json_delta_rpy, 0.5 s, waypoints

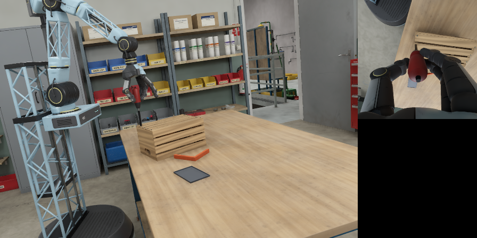R 512 -102 1080, 2 2 -100, 77 64 3, 26, tips 0 -27 175, 30 14 178, 0 22 178, -30 95 176. Base. Camera 860 -1593 1250, -10 97 -20, 99 7 -13

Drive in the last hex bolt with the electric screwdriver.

{"arm": {"position": {"x": -19.2, "y": 26.8, "z": 13.2}, "rotation": {"roll": 0.4, "pitch": -0.3, "yaw": 0.0}, "grip": 0.07, "thumb": {"thumb_x": 0.0, "thumb_y": 22.8, "thumb_z": -8.8}, "index": {"index_x": 0.0, "index_y": -18.0, "index_z": -7.3}, "middle": {"middle_x": 0.0, "middle_y": -17.3, "middle_z": -6.2}, "ring": {"ring_x": 0.0, "ring_y": 0.8, "ring_z": 0.2}}}
